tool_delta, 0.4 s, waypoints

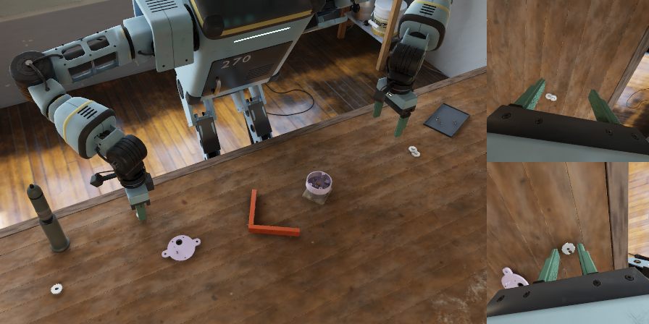R -265 941 738, -1 100 1, -40 -1 92, 35. L 417 834 971, 0 100 -1, -44 1 90, 84. Base. Camera 1727, 1 72 70, 100 -1 0

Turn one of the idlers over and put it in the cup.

R500501510500500500499 L500500500
